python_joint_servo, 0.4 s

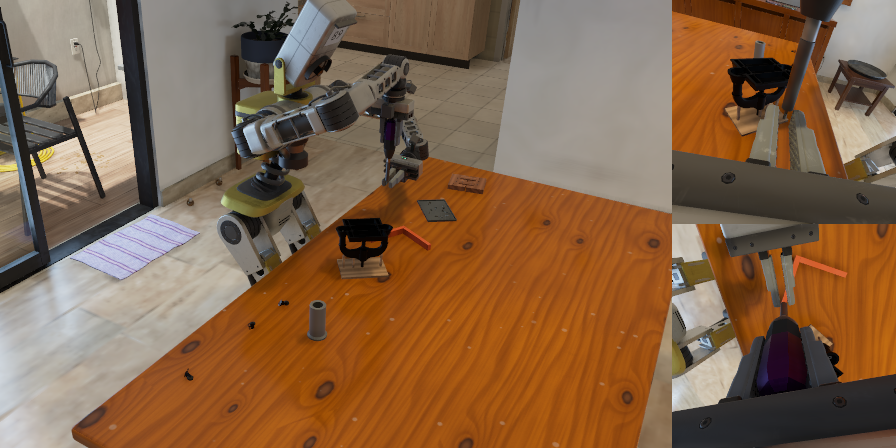R joints 116 5 -82 93 -64 98 -2, 329 54 315, 0 0 -100, 100 6 0, 32. L joints 40 66 -61 123 -36 37 -84, 330 65 177, 0 -98 -18, -100 0 0, 12. Torso joints 350. Base. Camera 1086 -1568 993, -44 77 -47, 86 51 3
right.servo_j([2.019, 0.095, -1.436, 1.624, -1.112, 1.712, -0.040])
right.gripper.move(0.032)
left.servo_j([0.695, 1.159, -1.058, 2.155, -0.625, 0.649, -1.466])
left.gripper.move(0.012)
torso.move(0.350)
base.move(0.000, 0.000, 0.000)

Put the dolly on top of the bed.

right.servo_j([2.016, 0.175, -1.433, 1.666, -1.108, 1.731, -0.047])
right.gripper.move(0.022)
left.servo_j([0.675, 1.225, -1.025, 2.126, -0.577, 0.719, -1.490])
